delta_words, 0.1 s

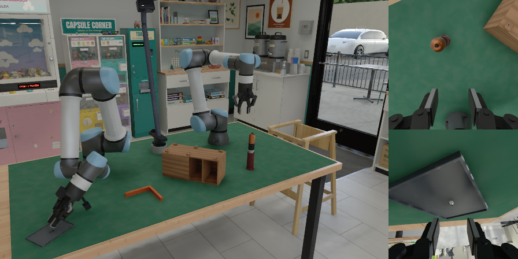R -538 706 1006, -53 71 -47, 58 -10 -81, 37. L 272 427 1609, 0 100 0, -98 0 -19, 40. Camera 758, 0 32 95, 100 0 0

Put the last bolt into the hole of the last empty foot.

R right 1 down 2 tipaway 1 ccw 5 tipleft 6 L right 0
